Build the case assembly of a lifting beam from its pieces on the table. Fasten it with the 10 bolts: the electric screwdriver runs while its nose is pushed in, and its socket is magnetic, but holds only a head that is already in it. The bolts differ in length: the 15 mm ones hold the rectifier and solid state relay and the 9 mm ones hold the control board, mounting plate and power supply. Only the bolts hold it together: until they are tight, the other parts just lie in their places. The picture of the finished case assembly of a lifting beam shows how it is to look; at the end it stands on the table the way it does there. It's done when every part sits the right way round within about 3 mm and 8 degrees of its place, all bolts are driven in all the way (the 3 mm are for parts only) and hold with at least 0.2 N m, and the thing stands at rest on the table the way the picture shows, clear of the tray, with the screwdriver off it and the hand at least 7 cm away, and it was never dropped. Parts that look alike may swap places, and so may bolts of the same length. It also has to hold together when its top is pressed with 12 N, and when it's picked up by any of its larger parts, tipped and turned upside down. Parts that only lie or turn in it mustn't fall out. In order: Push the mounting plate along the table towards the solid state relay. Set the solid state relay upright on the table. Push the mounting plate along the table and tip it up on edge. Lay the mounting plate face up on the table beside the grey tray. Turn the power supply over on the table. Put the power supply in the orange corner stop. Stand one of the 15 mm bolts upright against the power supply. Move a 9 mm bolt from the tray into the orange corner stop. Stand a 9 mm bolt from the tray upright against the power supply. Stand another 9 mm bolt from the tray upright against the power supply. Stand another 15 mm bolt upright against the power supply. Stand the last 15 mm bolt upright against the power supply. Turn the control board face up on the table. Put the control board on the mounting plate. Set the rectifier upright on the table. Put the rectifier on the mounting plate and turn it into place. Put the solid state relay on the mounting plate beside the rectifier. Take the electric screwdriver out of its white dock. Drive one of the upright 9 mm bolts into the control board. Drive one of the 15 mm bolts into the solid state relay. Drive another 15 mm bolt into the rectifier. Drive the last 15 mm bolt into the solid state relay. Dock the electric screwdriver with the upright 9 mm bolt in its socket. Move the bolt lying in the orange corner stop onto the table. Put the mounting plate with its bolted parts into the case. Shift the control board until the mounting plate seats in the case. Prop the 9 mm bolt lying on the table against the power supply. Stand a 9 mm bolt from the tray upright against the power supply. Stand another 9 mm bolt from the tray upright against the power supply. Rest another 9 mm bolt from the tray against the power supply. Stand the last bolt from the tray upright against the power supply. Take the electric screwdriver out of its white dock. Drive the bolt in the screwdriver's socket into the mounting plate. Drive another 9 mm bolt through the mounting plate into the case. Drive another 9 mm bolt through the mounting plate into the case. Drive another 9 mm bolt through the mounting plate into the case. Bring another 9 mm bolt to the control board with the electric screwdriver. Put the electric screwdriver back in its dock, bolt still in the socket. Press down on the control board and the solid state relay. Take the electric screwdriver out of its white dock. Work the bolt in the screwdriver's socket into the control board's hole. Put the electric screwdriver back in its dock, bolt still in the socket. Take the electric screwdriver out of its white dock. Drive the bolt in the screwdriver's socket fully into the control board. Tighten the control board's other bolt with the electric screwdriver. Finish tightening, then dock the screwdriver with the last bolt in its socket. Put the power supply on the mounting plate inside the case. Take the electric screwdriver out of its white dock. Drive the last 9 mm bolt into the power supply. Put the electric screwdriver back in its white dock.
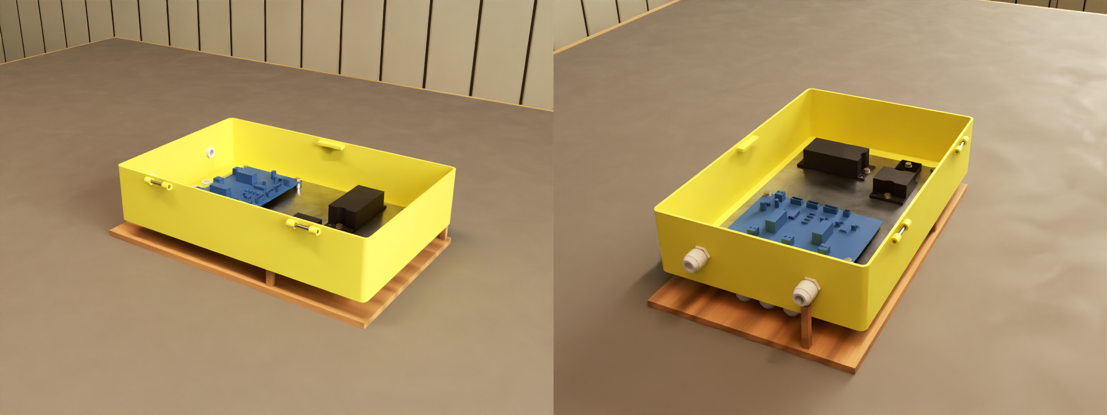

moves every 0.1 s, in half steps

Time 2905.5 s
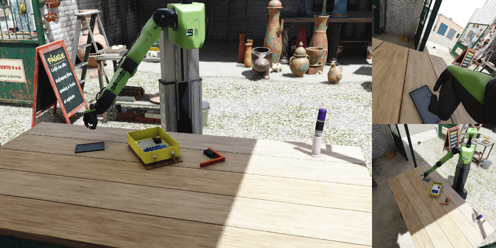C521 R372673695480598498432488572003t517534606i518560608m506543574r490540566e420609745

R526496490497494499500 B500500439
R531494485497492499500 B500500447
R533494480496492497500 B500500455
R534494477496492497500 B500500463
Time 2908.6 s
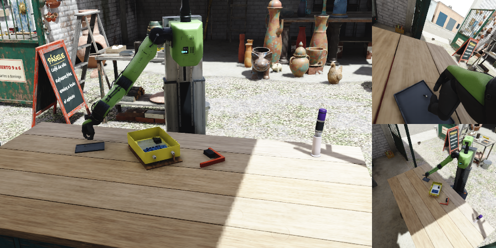C521 R366695709486599492435497576003t517534606i518560608m506543574r490540566e409639764

hold
hold
hold
hold
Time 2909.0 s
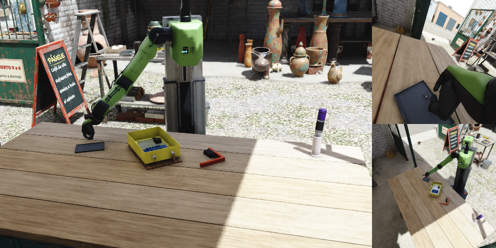C521 R366695709486599492435497576003t517534606i518560608m506543574r490540566e409638764

R502508499499500498500
R503522496
R503530496496498497500
R502528499
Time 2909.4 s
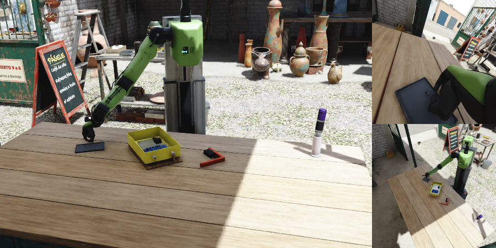C521 R366699708488599490434499575003t517534606i518560608m506543574r490540566e410639764

R502522499497500499500
R502518499
R502512499499500498500
hold
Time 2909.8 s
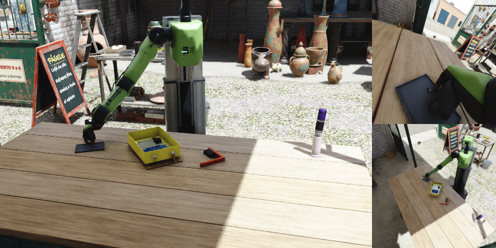C521 R367702708489599490434500575003t517534606i518560608m506543574r490540566e411639763

hold
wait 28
R497500499
R493500499
R490500498
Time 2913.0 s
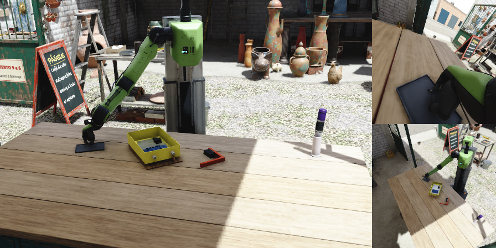C521 R366702708489599490434500575003t517534606i518560608m506543574r490540566e411639763

R489504501
R489506501
R490508498499498498500
R490508498
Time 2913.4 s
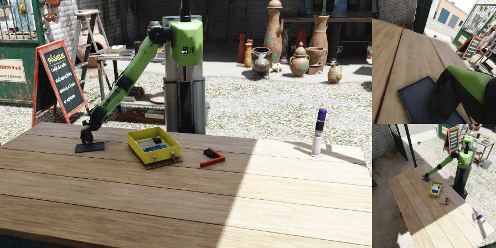C521 R363704707490599489434501575003t517534606i518560608m506543574r490540566e411638762

R490508498
R493506499498500501500
R495506498
R498510501
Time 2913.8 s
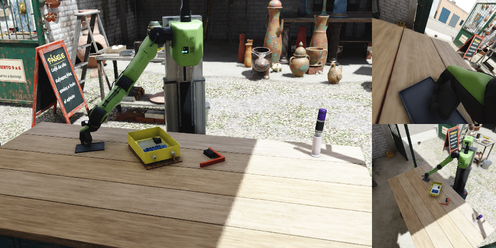C521 R362704707490599488433502575003t517534606i518559608m506543574r490540566e411637761

R500512500499500498500
R500514500
Ri499502501
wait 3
Rt500501500
Ri500501501
Rt500504499i500498500m500500499r500500498
Rt501506497i501496498m500500497r500500497
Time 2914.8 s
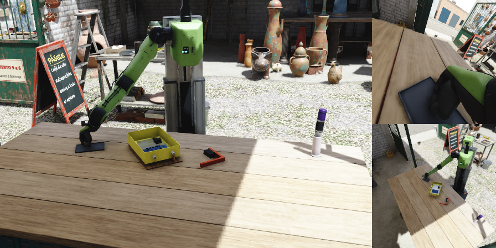C521 R362705707489599488433502575001t517535606i519559607m506543574r490540566e411637761

Rr500500497
Rm500500497r500500497
Rt500501500i500498500m500500497r500500497
Rm500500497r500500497
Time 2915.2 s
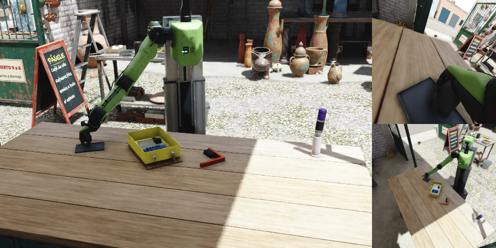C521 R362705708489599488434502575000t518540603i519556605m507544570r490540561e411637761

Rt500501500i500497500m500500497r500500497
Rm500500497r500501497
R499502498500500500500t500502500m500500497r500501497
Ri500497500m500500497
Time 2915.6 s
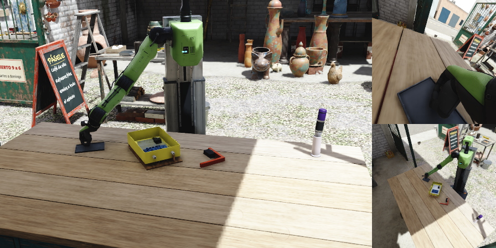C521 R362705708489599488434502575000t518541604i519555605m507544566r490541558e411637761

Rt500502500r500501499
Rt500502499i500497500m500501498r500501499
Rt500503499r500501499
Rm500501499r500501499
